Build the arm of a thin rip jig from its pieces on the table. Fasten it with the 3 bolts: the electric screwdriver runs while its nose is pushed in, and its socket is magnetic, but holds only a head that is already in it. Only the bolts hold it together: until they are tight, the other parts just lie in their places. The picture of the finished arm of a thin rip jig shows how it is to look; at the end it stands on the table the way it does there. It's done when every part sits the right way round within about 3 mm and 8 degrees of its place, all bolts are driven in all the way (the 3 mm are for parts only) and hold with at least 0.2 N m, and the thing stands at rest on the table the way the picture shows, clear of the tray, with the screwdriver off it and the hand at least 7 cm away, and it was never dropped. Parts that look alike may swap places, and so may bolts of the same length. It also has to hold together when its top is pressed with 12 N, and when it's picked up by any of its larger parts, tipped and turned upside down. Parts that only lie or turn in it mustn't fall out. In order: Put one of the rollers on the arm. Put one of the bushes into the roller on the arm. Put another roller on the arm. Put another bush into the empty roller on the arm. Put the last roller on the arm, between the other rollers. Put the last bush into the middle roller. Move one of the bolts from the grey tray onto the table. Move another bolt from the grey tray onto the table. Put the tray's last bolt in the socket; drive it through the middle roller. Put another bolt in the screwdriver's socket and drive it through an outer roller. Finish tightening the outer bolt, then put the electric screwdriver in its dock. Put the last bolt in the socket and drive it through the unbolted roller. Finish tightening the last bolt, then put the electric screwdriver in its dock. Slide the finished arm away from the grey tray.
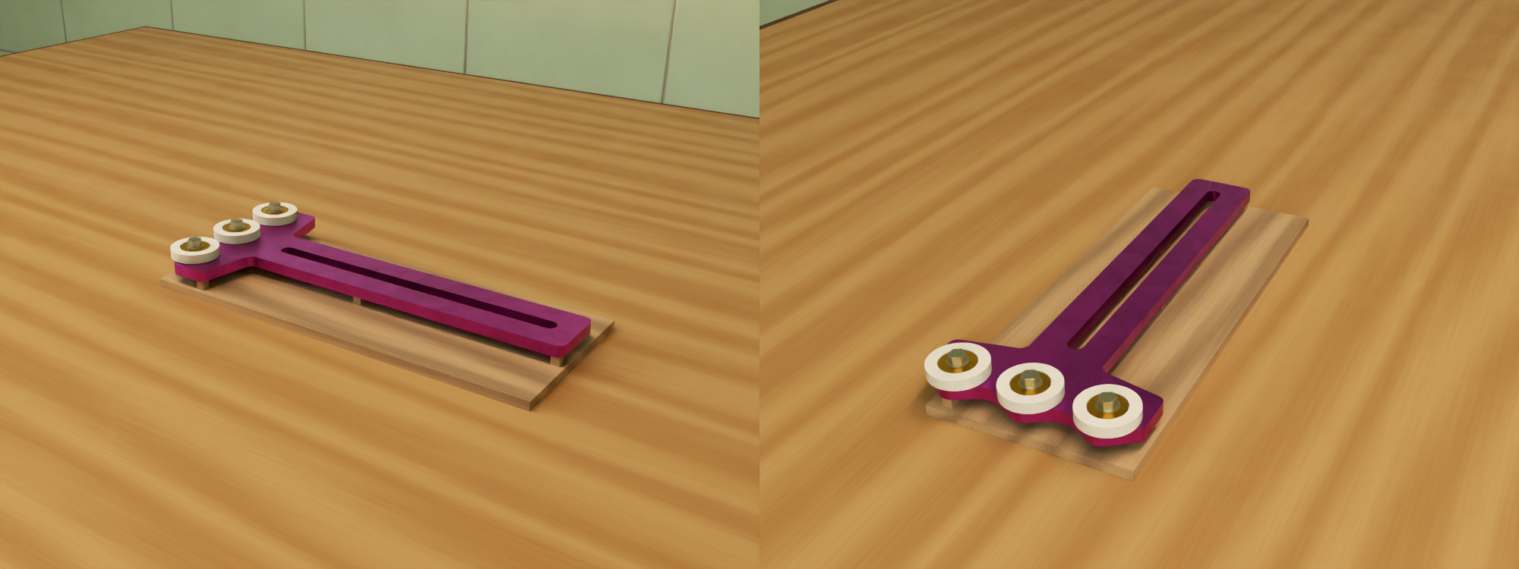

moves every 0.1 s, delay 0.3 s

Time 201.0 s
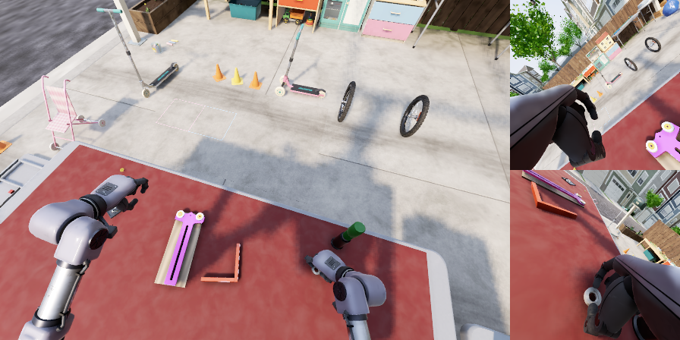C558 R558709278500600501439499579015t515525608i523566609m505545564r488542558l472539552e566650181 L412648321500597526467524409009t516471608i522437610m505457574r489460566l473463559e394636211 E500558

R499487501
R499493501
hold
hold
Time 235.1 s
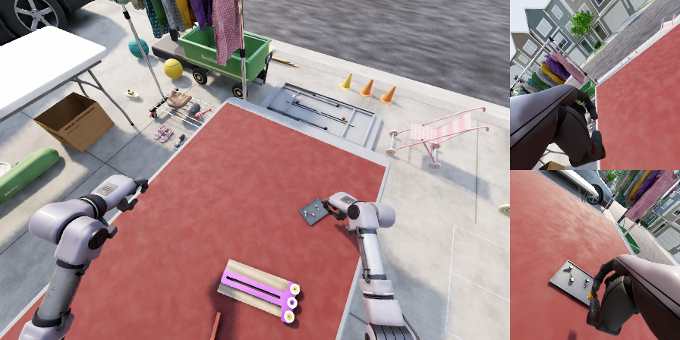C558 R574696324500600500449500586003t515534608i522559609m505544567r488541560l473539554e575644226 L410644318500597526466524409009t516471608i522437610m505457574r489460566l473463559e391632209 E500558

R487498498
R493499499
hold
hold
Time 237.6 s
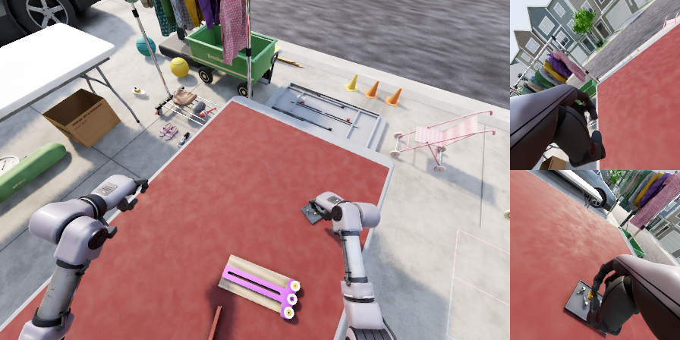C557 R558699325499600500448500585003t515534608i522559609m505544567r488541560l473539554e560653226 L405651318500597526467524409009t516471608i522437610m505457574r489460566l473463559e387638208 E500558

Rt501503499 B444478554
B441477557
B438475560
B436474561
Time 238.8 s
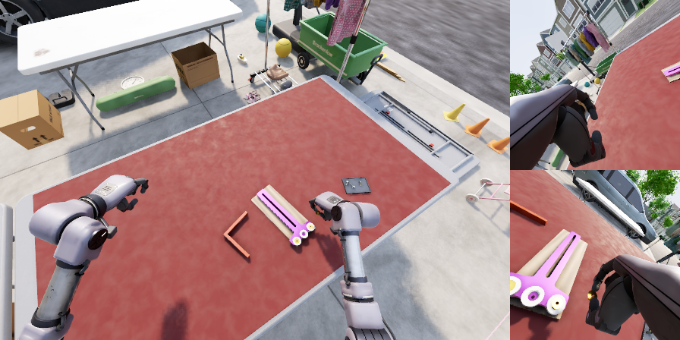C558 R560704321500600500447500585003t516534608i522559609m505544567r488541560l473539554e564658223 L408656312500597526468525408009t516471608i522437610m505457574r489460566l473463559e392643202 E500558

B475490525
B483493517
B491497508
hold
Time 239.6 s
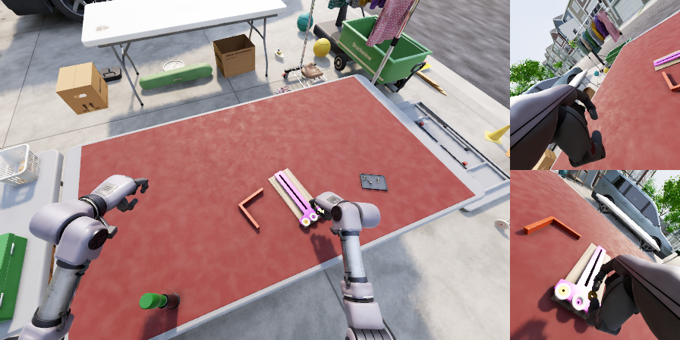C558 R563698327499600500448500586003t515534608i522559609m505544567r488541560l473539554e565651228 L410649321500597526466524409009t516471608i522437610m505457574r489460566l473463559e392636212 E500558

hold
hold
hold
hold
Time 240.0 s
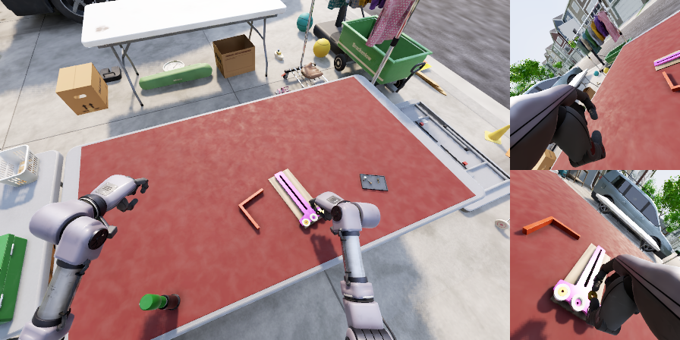C558 R563698327499600500448500586003t515534608i522559609m505544567r488541560l473539554e565651228 L410649321500597526466524409009t516471608i522437610m505457574r489460566l473463559e392636212 E500558

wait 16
R500501500499500501500
R500502500499500502500
R500503500498500504500
R500504500497500505500
R500505500497500506500
R500506500496500506500
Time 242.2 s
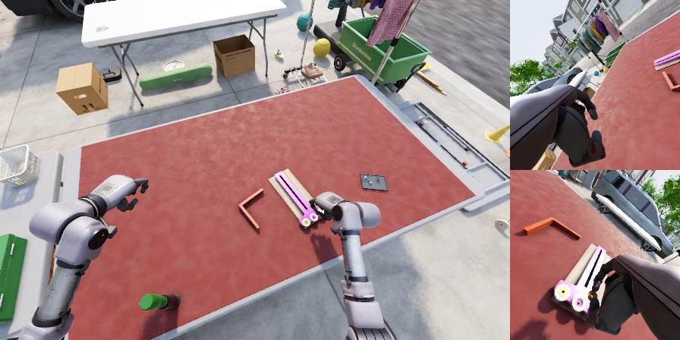C558 R563699327498600499448500586003t515534608i522559609m505544567r488541560l473539554e565651228 L410649321500597526466524409009t516471608i522437610m505457574r489460566l473463559e392636212 E500558

R500506500496500506500
R499505501497500506500
R499505500497500506500
R499506500496500507500
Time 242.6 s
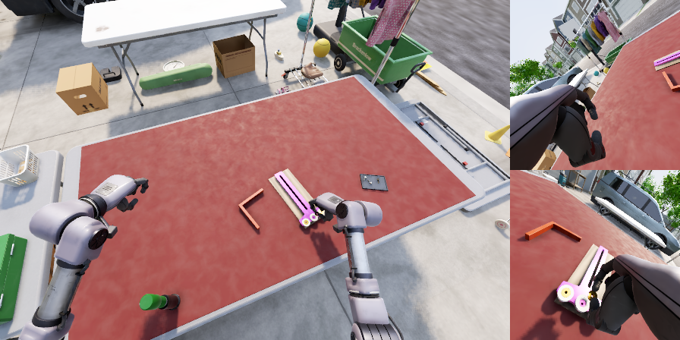C558 R562701326490599494448500586003t515534608i522559609m505544567r488541560l473539554e569650231 L410649321500597526466524409009t516471608i522437610m505457574r489460566l473463559e392636211 E500558

R500506500496500506500
R501505500497500505500
R500506500498500505500
R500507500
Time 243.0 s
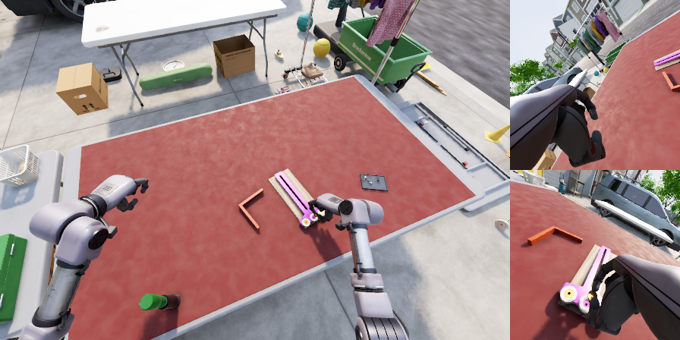C558 R561703326480597488448500586003t515534608i522559609m505544567r488541560l473539554e571649234 L410649321500597526466524409009t516471608i522437610m505457574r489460566l473463559e392636212 E500558

R500507500499500502500
R499506500
R500504500
R500502500
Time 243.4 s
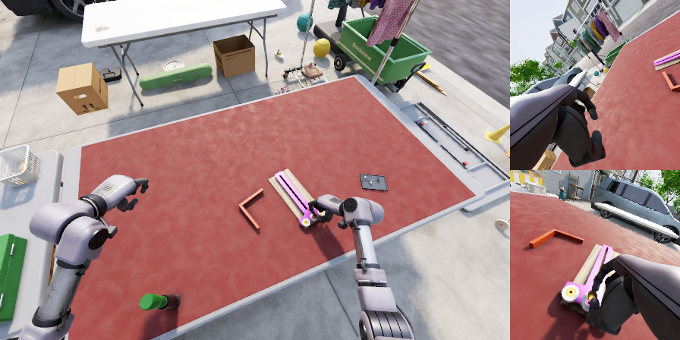C558 R561706326474595485448499586003t515534608i522559609m505544567r488541560l473539554e573647236 L410649321500597526466524409009t516471608i522437610m505457574r489460566l473463559e392637212 E500558

hold
hold
hold
hold
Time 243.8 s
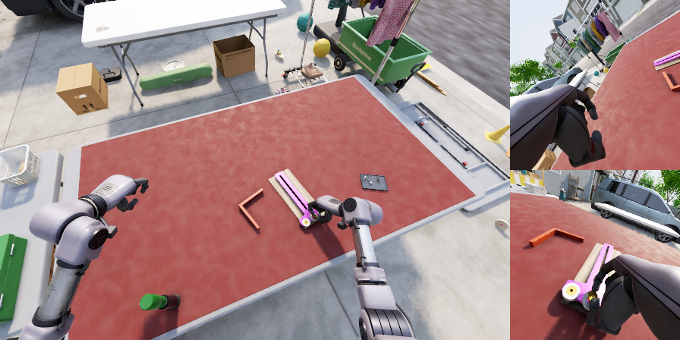C558 R561708326473595484448499586003t515534608i522559609m505544567r488541560l473539554e573647237 L410649321500597526466524409009t516471608i522437610m505457574r489460566l473463559e392637211 E500558

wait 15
R500501500t500502499i500498499m500500502r500500501l500500501
R500502500t500501500i500499500m500500505r500499504l500499503
R500503500t501500500i500500501m500500506r500499505l500499505
R500504500t501500500i500501500m500500505r500499505
R501503501i500500499
R501502501i500500499r500500501
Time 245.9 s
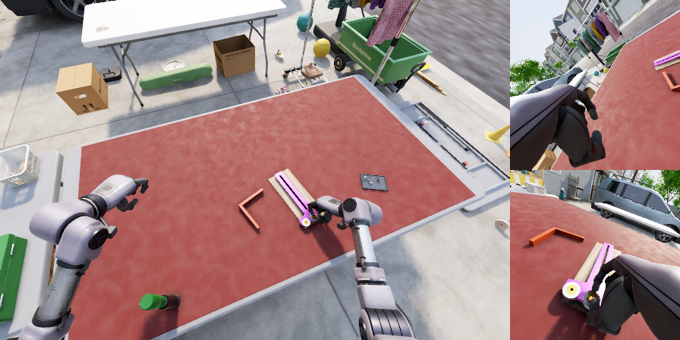C558 R561709326473595484448499586003t515534609i522559610m505543571r489541563l473538556e573647237 L410649321500597526466524409009t516471608i522437610m505457574r489460566l473463559e392636211 E500558

R502501501500500499500t499500500
R502501500501500498500
R501501500503500496500
R500501500503500494500i500499500
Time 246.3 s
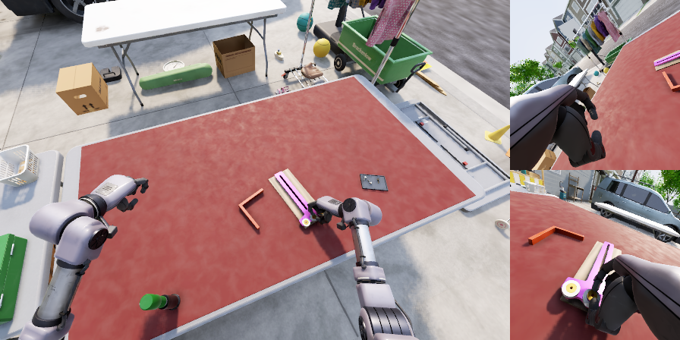C558 R562710326473595484448499586003t516533609i522560609m505543574r489540566l473538559e573647238 L410649321500597526466524409009t516471608i522437610m505457574r489460566l473463559e392636211 E500558

R499500500503500494500
R499500499504500494500
R499500499504500493500
R499500499504500493500
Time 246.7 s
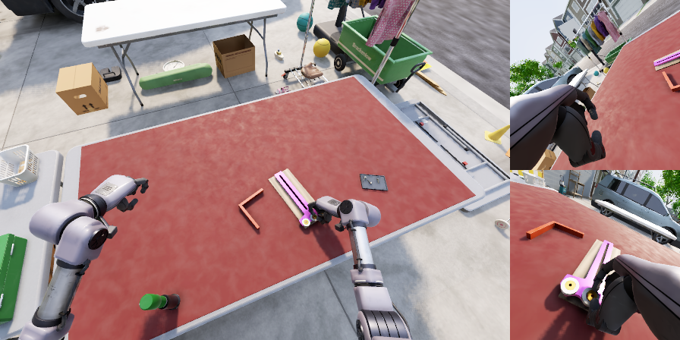C558 R562710327479597488448500586003t515533609i522559609m505543574r489540566l473538559e572648236 L410649321500597526466524409009t516471608i522437610m505457574r489460566l473463559e392636212 E500558

R498500500504500494500
R499500500504500494500
R500500499504500493500
R499500499503500494500
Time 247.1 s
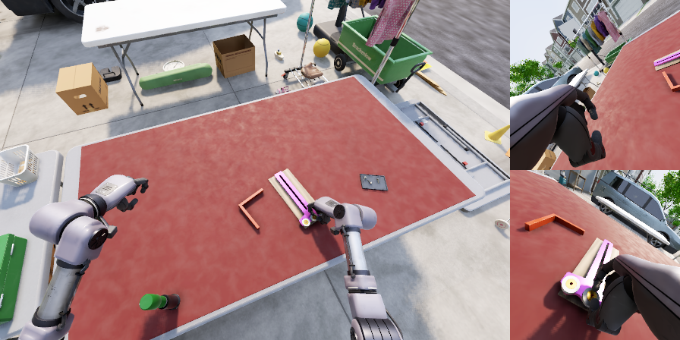C558 R562710327489599494448500586003t515533609i522559609m505543574r489540566l473538559e568650232 L410649321500597526466524409009t516471608i522437610m505457574r489460566l473463559e392636211 E500558

R499500500502500496500
R499500500
R498500499501500499500
hold
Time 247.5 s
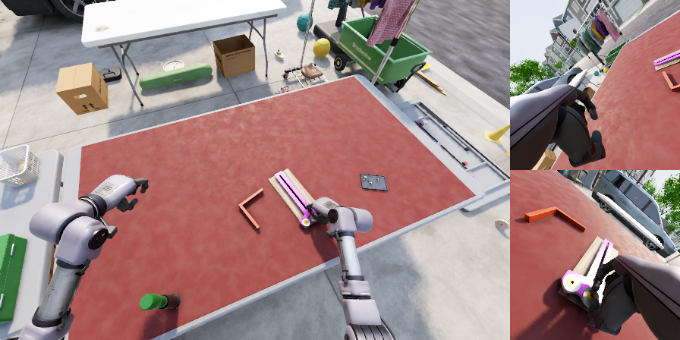C558 R562710327498600499448500586003t515533609i522559609m505543574r489540566l473538559e565651229 L410649321500597526466524409009t516471608i522437610m505457574r489460566l473463559e392636212 E500558

hold
hold
hold
hold
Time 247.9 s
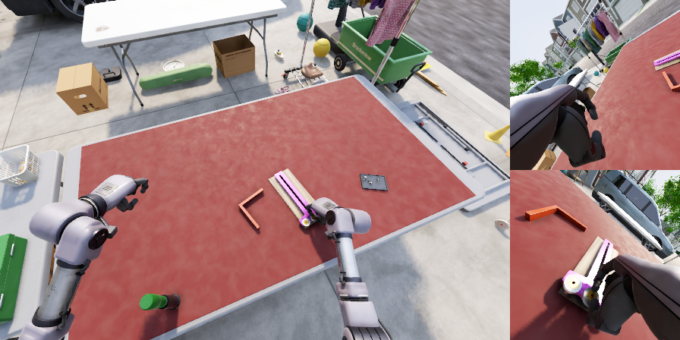C558 R562710326499600500448499586003t515533609i522559609m505543574r489540566l473538559e563651228 L410649321500597526466524409009t516471608i522437610m505457574r489460566l473463559e392636212 E500558

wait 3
Ri500501500
Rt500496499i500504500
Ri500505500
Rt500497500
hold
hold
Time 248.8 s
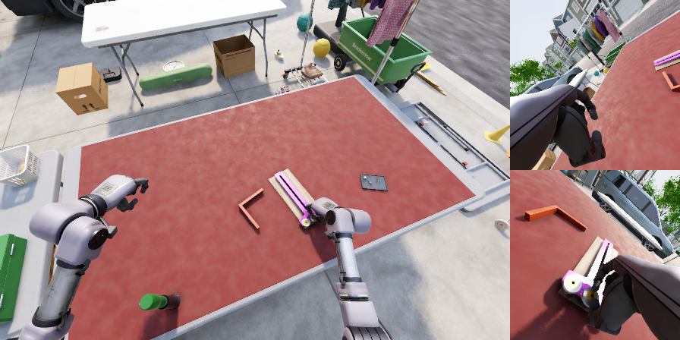C558 R562710326499600500448499586004t515533608i522560609m505543574r489540566l473538559e563651228 L410649321500597526466524409009t516471608i522437610m505457574r489460566l473463559e392636211 E500558

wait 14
R500499500
R500497500
R503495499
R505493499
R506494499
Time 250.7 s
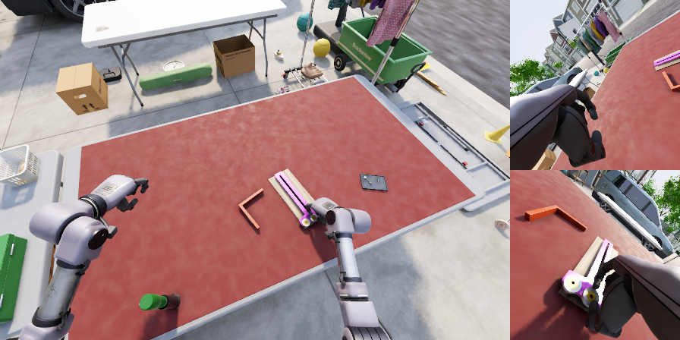C558 R562710326499600500448499586009t515530608i522564609m505543574r489540566l473538559e563651228 L410649321500597526466524409009t516471608i522437610m505457574r489460566l473463559e392636211 E500558

R506495500
R504498500
R502499500
hold
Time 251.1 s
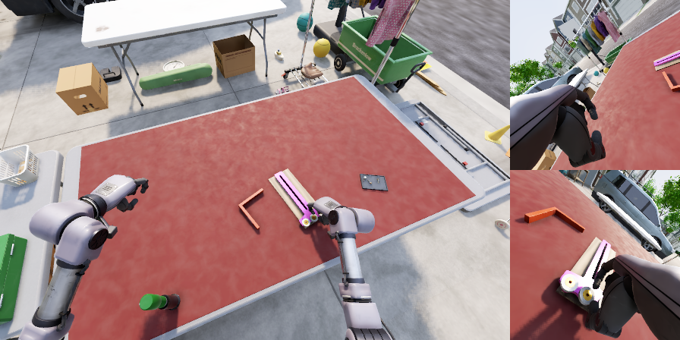C558 R564707326499600500448499586009t515530608i522564609m505543574r489540566l473538559e565652228 L410649321500597526466524409009t516471608i522437610m505457574r489460566l473463559e392636212 E500558

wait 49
R501500501
R503499503
R507499505
R509499506
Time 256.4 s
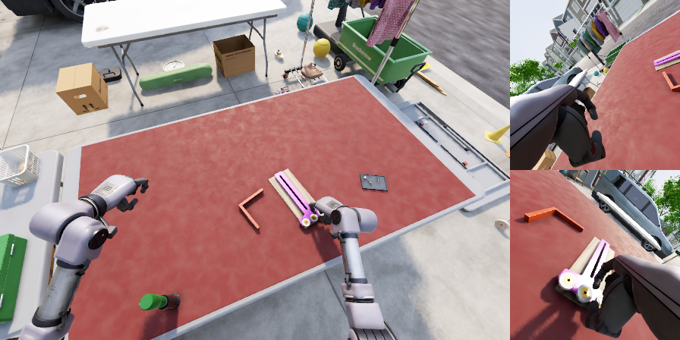C558 R565707326499600500448499586009t515530608i522564609m505543574r489540566l473538559e566651228 L410649321500597526466524409009t516471608i522437610m505457574r489460566l473463559e392636211 E500558

R511499507
R512499509
R512500508
R510501506
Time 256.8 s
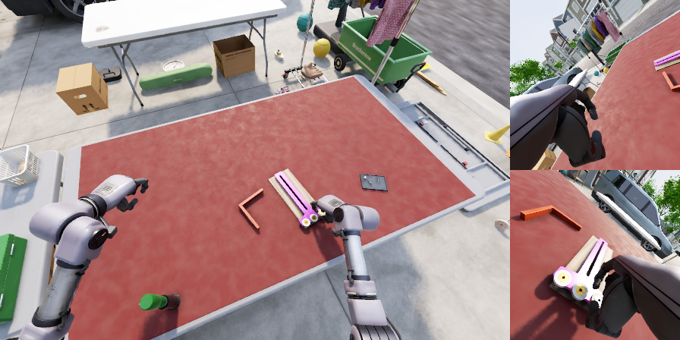C558 R567707328499600500448499586009t515530608i522564609m505543574r489540566l473538559e568651230 L410649321500597526466524409009t516471608i522437610m505457574r489460566l473463559e392636211 E500558

R507501505
R504501503
hold
R501500500
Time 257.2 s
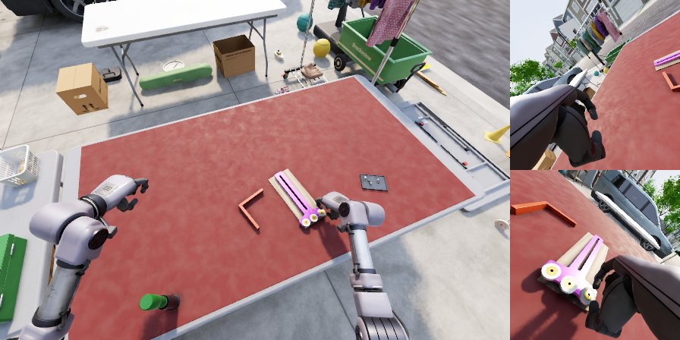C558 R572707331499600500448499586009t515530608i522564609m505543574r489540566l473538559e571649233 L410649321500597526466524409009t516471608i522437610m505457574r489460566l473463559e392636211 E500558

hold
hold
hold
hold
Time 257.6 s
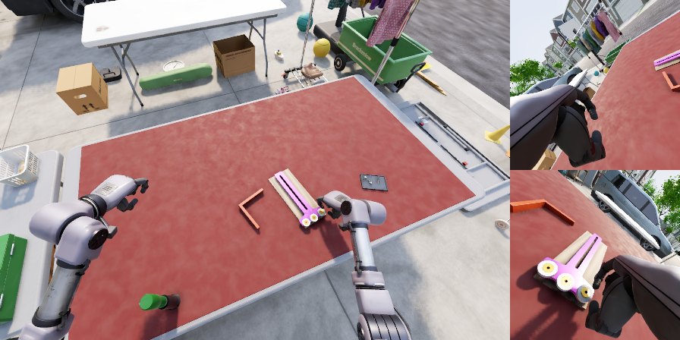C558 R574707332499600500448499586009t515530608i522564609m505543574r489540566l473538559e572648234 L410649321500597526466524409009t516471608i522437610m505457574r489460566l473463559e392636212 E500558

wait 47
R499501500
R497501501
R495502501
R494502501
R495502500
R495502500
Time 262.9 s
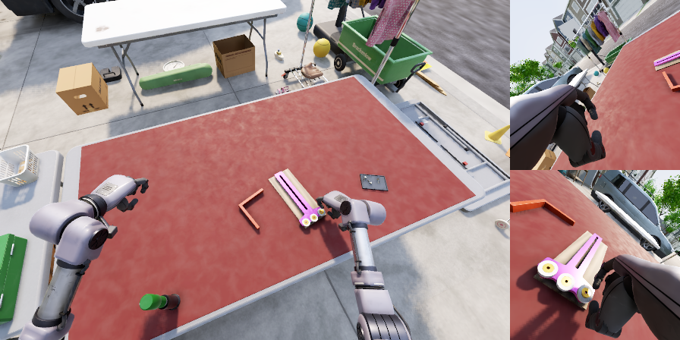C558 R573707332499600500448499586009t515530608i522564609m505543574r489540566l473538559e572648235 L410649321500597526466524409009t516471608i522437610m505457574r489460566l473463559e392636211 E500558

R495502501
R495502501
R495502501
R497503500
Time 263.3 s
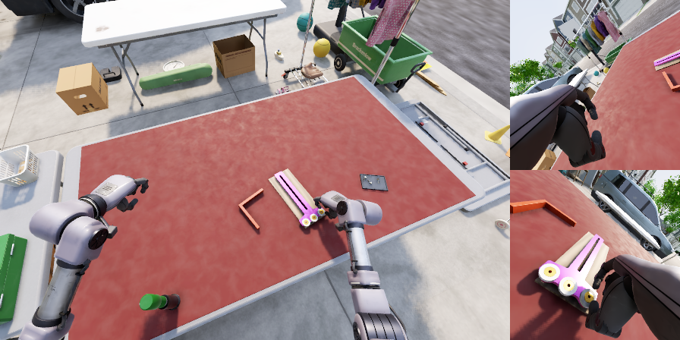C558 R571708332500600500448499586009t515530608i522564609m505543574r489540566l473538559e570649235 L410649321500597526466524409009t516471608i522437610m505457574r489460566l473463559e392637211 E500558

hold
R501502500
R501502500
R500502500
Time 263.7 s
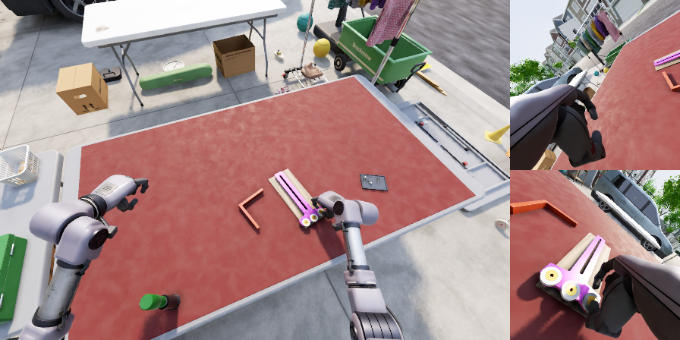C558 R569709333499600500448499586009t515530608i522564609m505543574r489540566l473538559e568649235 L410649321500597526466524409009t516471608i522437610m505457574r489460566l473463559e392637211 E500558

R500502500
R500502500
hold
hold
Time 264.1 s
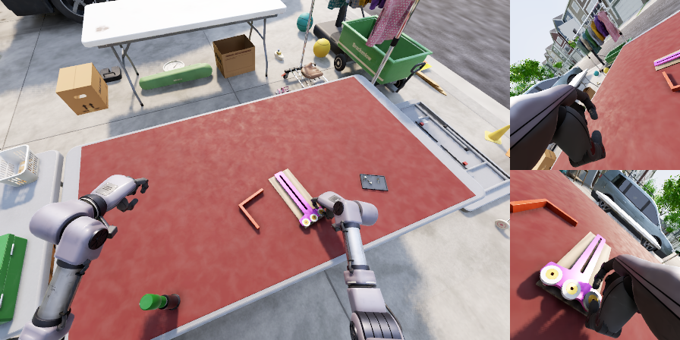C558 R569710333499600500448499586009t515530608i522564609m505543574r489540566l473538559e568649235 L410649321500597526466524409009t516471608i522437610m505457574r489460566l473463559e392637211 E500558

hold
hold
hold
hold
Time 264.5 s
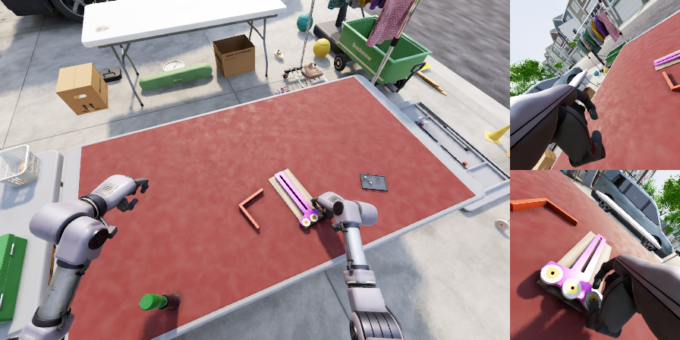C558 R569710333499600500448499586009t515530608i522564609m505543574r489540566l473538559e568649235 L410649321500597526466524409009t516471608i522437610m505457574r489460566l473463559e392636211 E500558

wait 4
R500499500
R501497500
R503495500
R506495499
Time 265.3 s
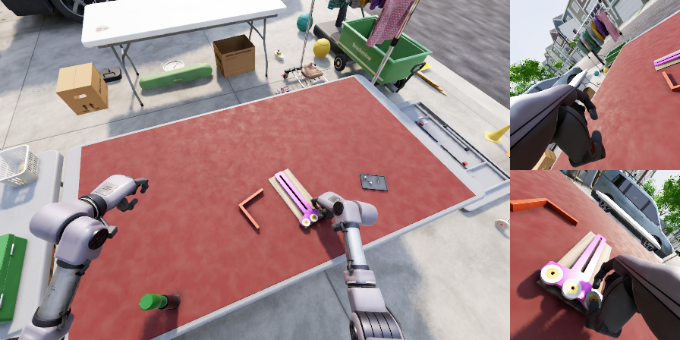C558 R569710333499600500448499586009t515530608i522564609m505543574r489540566l473538559e568649235 L410649321500597526466524409009t516471608i522437610m505457574r489460566l473463559e392636211 E500558

R508495499
R508495499
R507496499
R505497499
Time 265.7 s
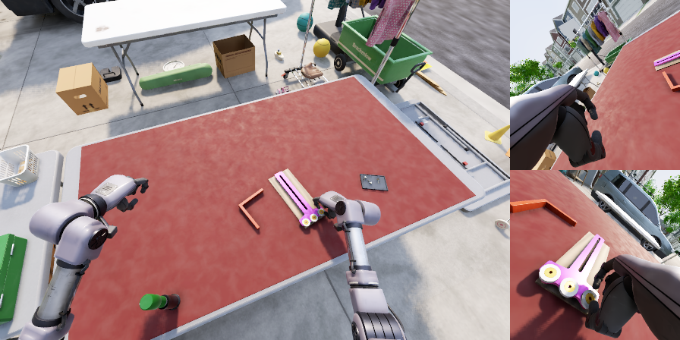C558 R571708332500600500448499586009t515530608i522564609m505543574r489540566l473538559e569649235 L410649321500597526466524409009t516471608i522437610m505457574r489460566l473463559e392636211 E500558

R503499500
R501500500
hold
hold
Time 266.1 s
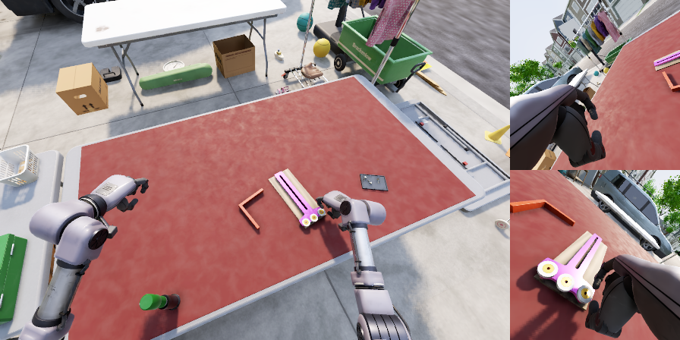C558 R573707332500600500448499586009t515530608i522564609m505543574r489540566l473538559e572648234 L410649321500597526466524409009t516471608i522437610m505457574r489460566l473463559e392636212 E500558

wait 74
R500498500
R500496500
R501495499500501500500
R503493499500503500500
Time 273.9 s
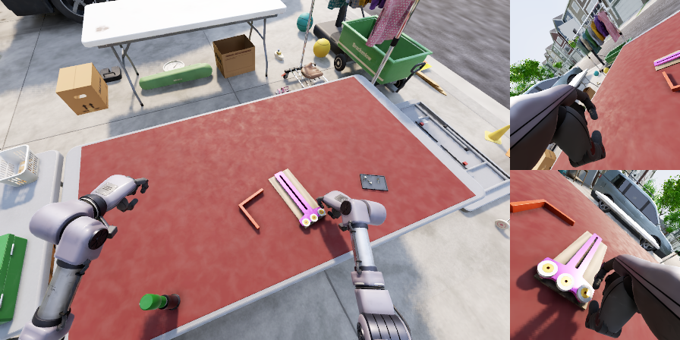C558 R573707332499600500448499586009t515530608i522564609m505543574r489540566l473538559e572648234 L410649321500597526466524409009t516471608i522437610m505457574r489460566l473463559e392636211 E500558

R505493497500505500500
R507492496500507500500
R510492495500509500500
R513493494500511500500t501502500i500499500
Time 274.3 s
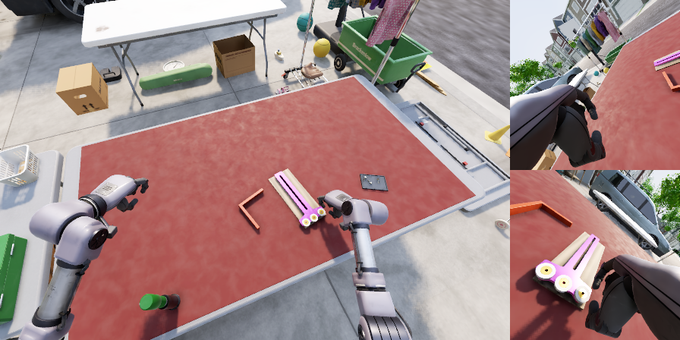C558 R574704332499600500451499587009t515530608i522564609m505543574r489540566l473538559e572649234 L410649321500597526466524409009t516471608i522437610m505457574r489460566l473463559e392636212 E500558

R516495491500514500500t501503500
R519497490500516500500t501506498i500496498m500500498r500500498l500500499
R520499490500518500500t501509496i500493496m500500497r500500497l500500497
R520500489500518500500t501511495i499491495m500500497r500500497
